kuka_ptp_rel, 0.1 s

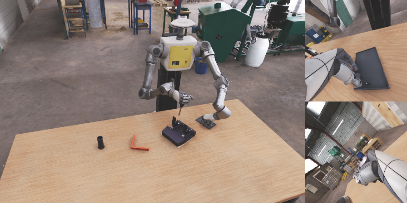R joints 22 20 -14 120 29 -43 89, 681 -105 1104, 34 94 -6, 94 -33 4, 0, tips 22 61 116, 21 37 77, 6 37 77, -10 33 71. L joints 54 18 -42 58 85 -99 -92, 631 86 774, -6 6 -100, 68 73 0, 1, tips 18 -38 122, 19 -64 124, 7 -47 80, -11 -43 71. Torso joints 734. Base. Camera 1713 -692 1892, -78 22 -58, 25 97 4

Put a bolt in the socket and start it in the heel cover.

L: PTP_REL {A1 0.13, A2 -0.20, A3 -0.07, A4 -0.59, A5 -0.07, A6 0.11, A7 -0.36}
L: GRIP(0.8)
